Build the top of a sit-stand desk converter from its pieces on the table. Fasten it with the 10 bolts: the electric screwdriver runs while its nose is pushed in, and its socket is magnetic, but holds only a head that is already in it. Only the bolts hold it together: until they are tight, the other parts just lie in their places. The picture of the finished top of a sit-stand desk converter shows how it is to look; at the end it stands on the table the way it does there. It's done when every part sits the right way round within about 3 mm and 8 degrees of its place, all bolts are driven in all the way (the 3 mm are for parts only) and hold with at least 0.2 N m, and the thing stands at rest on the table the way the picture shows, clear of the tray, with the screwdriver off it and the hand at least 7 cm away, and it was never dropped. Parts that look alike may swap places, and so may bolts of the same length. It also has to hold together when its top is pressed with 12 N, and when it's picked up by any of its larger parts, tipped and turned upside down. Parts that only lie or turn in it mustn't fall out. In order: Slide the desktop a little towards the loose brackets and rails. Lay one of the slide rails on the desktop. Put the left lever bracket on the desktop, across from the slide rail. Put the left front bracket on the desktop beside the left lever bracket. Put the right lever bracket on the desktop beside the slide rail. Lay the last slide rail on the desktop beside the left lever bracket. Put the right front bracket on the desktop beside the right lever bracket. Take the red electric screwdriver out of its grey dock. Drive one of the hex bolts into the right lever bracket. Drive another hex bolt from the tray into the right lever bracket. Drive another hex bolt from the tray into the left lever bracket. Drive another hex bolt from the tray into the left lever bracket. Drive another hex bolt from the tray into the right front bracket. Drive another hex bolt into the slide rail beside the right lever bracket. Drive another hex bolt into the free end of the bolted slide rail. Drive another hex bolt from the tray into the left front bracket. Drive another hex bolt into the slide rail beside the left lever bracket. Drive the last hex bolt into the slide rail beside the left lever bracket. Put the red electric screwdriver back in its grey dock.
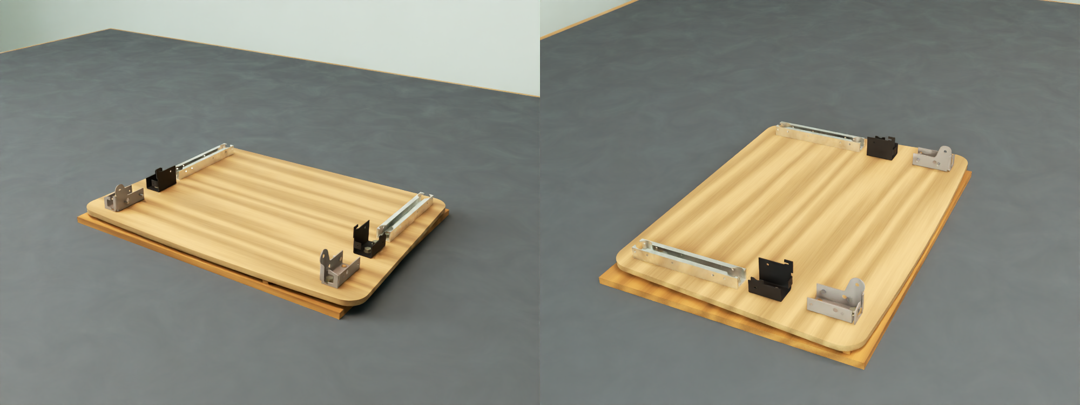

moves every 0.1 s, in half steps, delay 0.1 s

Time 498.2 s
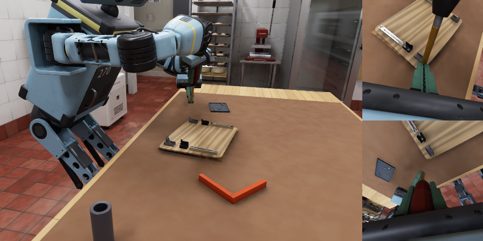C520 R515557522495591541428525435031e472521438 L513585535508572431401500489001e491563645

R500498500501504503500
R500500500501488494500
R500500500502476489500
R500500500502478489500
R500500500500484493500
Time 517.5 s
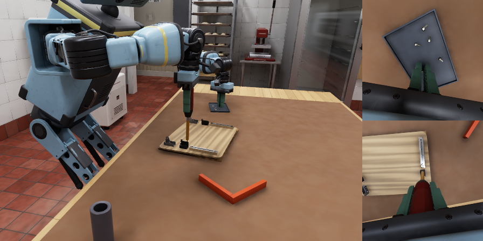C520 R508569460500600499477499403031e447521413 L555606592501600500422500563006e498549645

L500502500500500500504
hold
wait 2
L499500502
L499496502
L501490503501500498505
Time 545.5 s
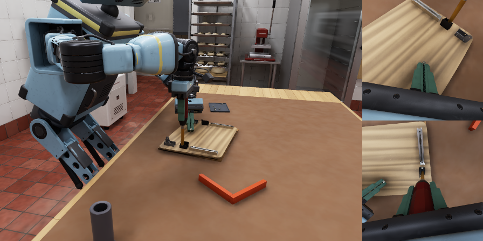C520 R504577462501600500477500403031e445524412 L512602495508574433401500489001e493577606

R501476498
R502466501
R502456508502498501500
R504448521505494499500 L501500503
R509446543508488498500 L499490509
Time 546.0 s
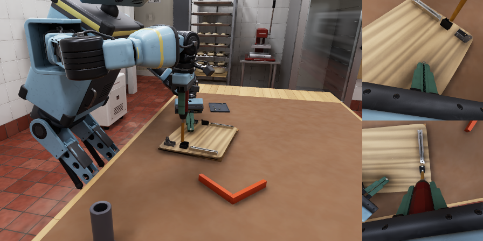C520 R504570462500600500477500403031e445521412 L512602495508574433401500489001e493577606

R514450565513484498500 L498478518
R517456583518480497500e539484528 L499464528
R518466598523474497500 L499456539
R520472606524472496500 L499458556
R521474607524474496500 L502464569498500499500
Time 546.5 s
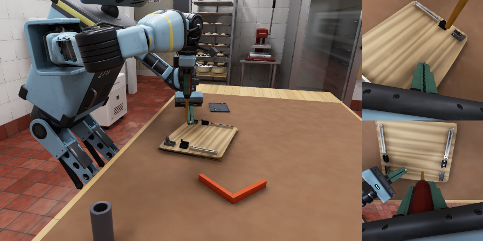C520 R508557484501599516497516401031e457518421 L512594502508574433401501488001e495574614

R521472607524474496500e548500548 L507472584497500501500
R521474604523472497500 L509480592497500501500
R520480594521474496500 L508482594497500501500
R515490582520480498500 L505484588497500501500
R512496561515486498500e525508532 L501484567
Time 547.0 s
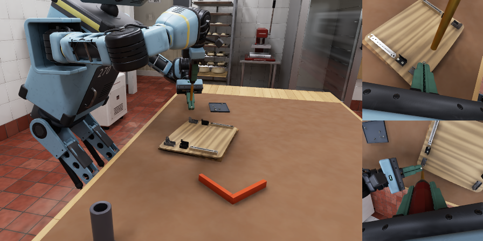C520 R513551509497594535520534408031e468519432 L514587524509573432401500488001e492571633

R508502540508490498500 L500488542e492484544
R503504518504496498500 L500492519
R501502505 L500494504498500499500
R498506499
hold
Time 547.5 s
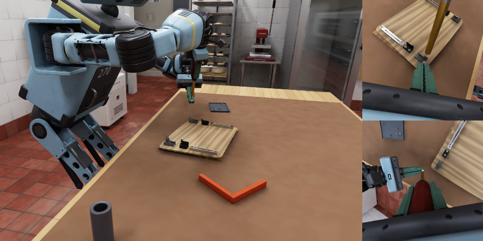C520 R515552519496591541527541413031e471521437 L514584534509572431401500488001e489568643

hold
hold
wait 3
L500498500
hold
L500500500
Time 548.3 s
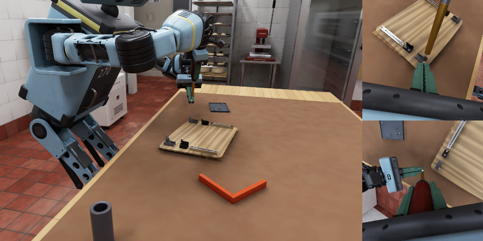C520 R515552519496591541527541413031e471521437 L514584534509572431401501488001e489568644

R500498500
hold
hold
R500498500
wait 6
R500502500
R499506502
R497512505
R496518510
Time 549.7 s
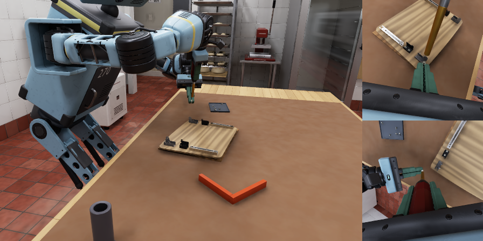C520 R515553519496591541527541413031e471521437 L514584534509572431401501488001e489568644

R498518511
R499514509
R501510505 L500498500
R500506504501502503500
R499502502500508504500
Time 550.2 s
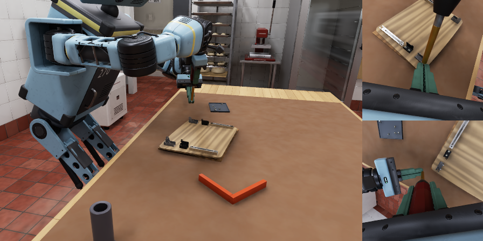C520 R515557522496591542527541413031e472523438 L514584534509572431401501488001e489568644

R499502502499518509500
R499502502500526512500
R499502502499530513500
R500502500498532515500
R500502500500534516500
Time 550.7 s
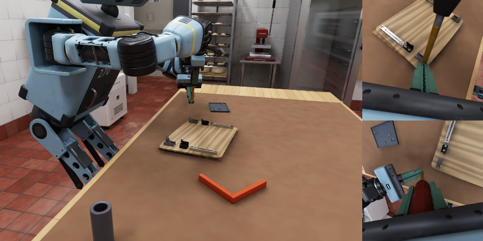C520 R515557522496591541500541409031e472523438 L514585534509572431401501488001e489568643

R500502500500534516500
R499502502498534515500
R499500502498534515500
R499500502498534515500e500490500
R500500500500534516500
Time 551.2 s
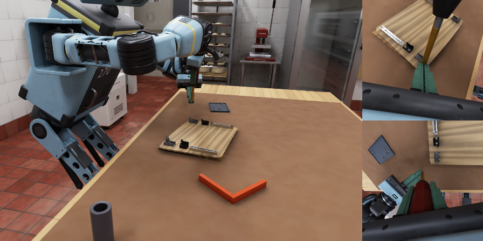C520 R515558522496591542465538414031e472522438 L514584534509572431401501488001e489568643

R500500500500532516500
R500500500498532515500
R499500502497534517500
R499500502497534517500
R499500502498532515500e500490500
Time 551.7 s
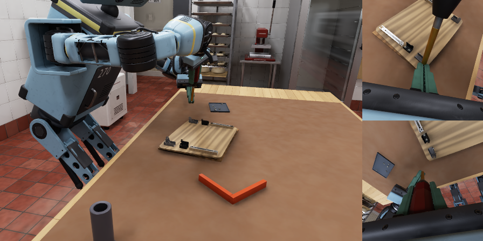C520 R515558522495591541437530428031e472521438 L514584534509572431401501488001e489568643

R500500500499526513500
R500500500500516507500
R500498500500500500500
R499500502501484494500
R499500502502478489500
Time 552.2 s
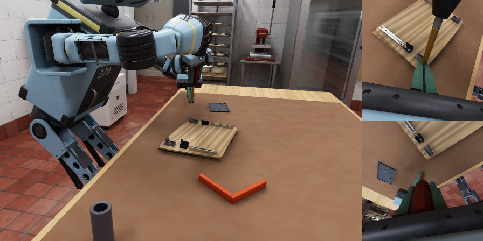C520 R515558522495591542428526435031e472520438 L514584534509572431401501488001e489568643

R499500502501478491500
R500500500501484494500
hold
hold
hold
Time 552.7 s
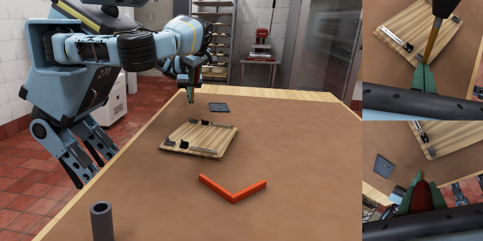C520 R515558522495591542437530428031e472521438 L514584534509572431401501488001e489568643

hold
hold
hold
hold
hold
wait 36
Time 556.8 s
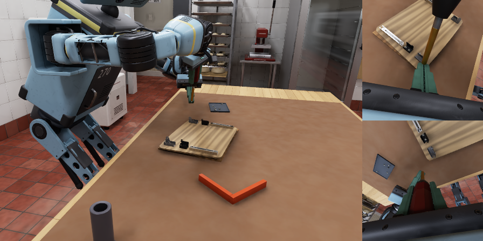C520 R515558522495591542437530428031e472521438 L514584534509572431401501488001e489568643

hold
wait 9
L500500500500500500514
hold
hold
hold
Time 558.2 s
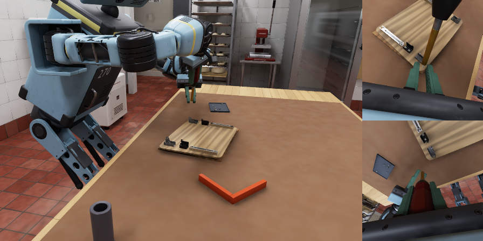C520 R515558522495591542437530428031e472521438 L514584534509572431401501488015e489568643

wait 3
R498496499
R499494497 L499500502
R500490496498498499500 L499494506
R500488496497496498500 L498488511
R498492499492492498500 L499482521
R497498501486486496500 L500476531501498503500
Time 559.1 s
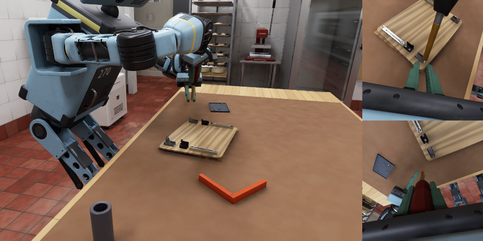C520 R515556521495592540439529426031e472520438 L514583536509572431401501488015e489567645

R496508502481482493500 L503474537502492508500
R495514504477478491500 L510478541504486512500
R494518506476474493500e515478533 L515490540507482516500
R496518507476474493500 L522500537508478521500
R494518506475474492500 L526508535509474524500
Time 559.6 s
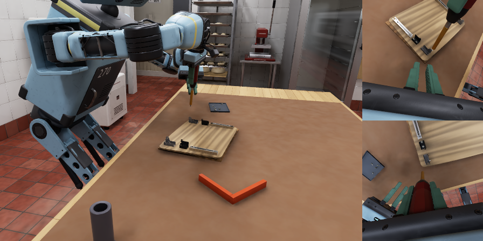C520 R514560523496598518459514410031e476514447 L517578548509576436404489474015e488561652

R494518506476476493500 L526510535509472524500
R496520507481480493500 L526508535510472522500
R497526505485484493500 L526508535511474523500
R498526503490490496500 L527510533511474523500
R499522502496494500500 L525512532510472522500
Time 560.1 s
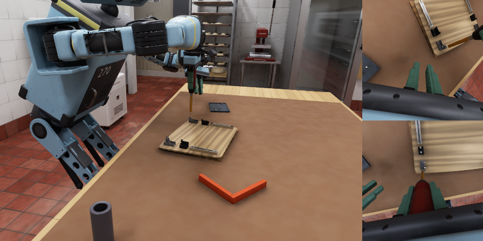C520 R513566524500600501476501403031e479513453 L523580556507583444417474451015e488559653

R499516502498498499500 L524512533510472522500
R499508502 L523510535511472521500
L524508533510470518500
L525510532510468518500
L524510533511468516500
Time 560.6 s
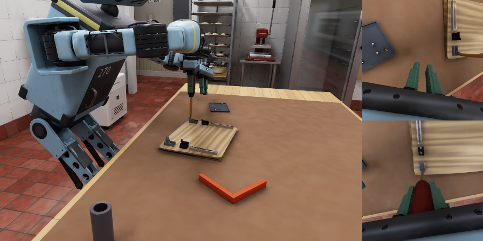C520 R512569524500600500477500403031e480515454 L531583566504589455443465426015e489556654

L526510535511470516500
L526508535511470516500
L524508533511468516500
L524510533512468515500
L524510533512468515500
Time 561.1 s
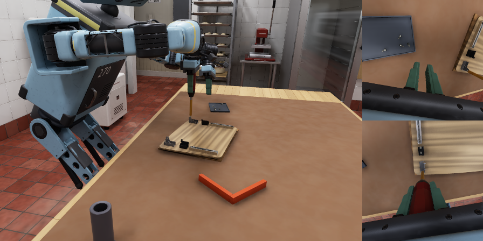C520 R512569524500600500477500403031e480515454 L537586575502593464471466411015e490555653

L523508535511468516500
L521508534512468515500
L524510533513468513500
L526510535513468510500
L526508537514466508500
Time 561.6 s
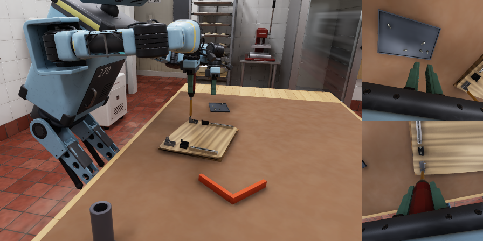C520 R512569524500600500477500403031e480515454 L544588584498597475504475403015e492553652

L525508536514466508500
L524508533514466508500
L527508533514466508500e510488495
L524508533514468508500
L524508533513468506500
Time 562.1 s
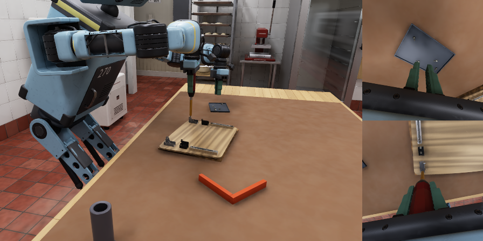C520 R512569524500600500477500403031e480515454 L551591594496599487537489408015e494551650

L520512529511470505500
L518520525510474506500
L514528516509482505500
L507532507505490503500
L503528502
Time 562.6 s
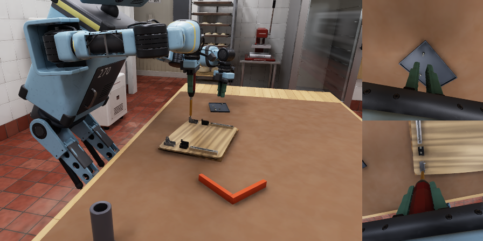C520 R513569524500600500477500403031e480515454 L555596600493600495557500418015e496551647

L502522501501498498500
L500512500
hold
L501500498
hold
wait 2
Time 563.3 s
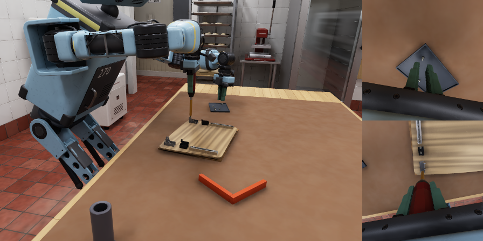C520 R512569524500600500477500403031e480515454 L556600600493600495558500419015e496553646

hold
hold
hold
hold
hold
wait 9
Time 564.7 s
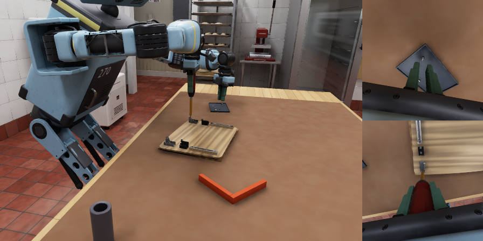C520 R512569524500600500477500403031e480515454 L556600600493600495558500419015e496553646

hold
hold
hold
hold
hold
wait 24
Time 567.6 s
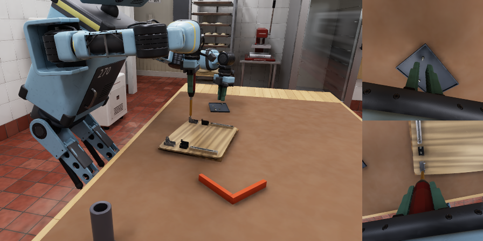C520 R512569524500600500477500403031e480515454 L556600600493600495558500419015e496553646

hold
hold
hold
hold
hold
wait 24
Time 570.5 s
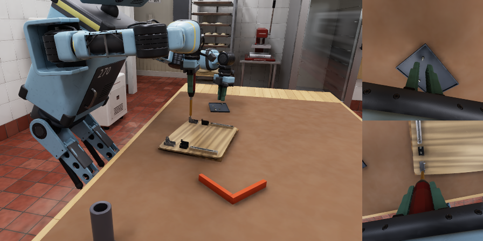C520 R512569524500600500477500403031e480515454 L556600600493600495558500419015e496553646

hold
hold
hold
hold
hold
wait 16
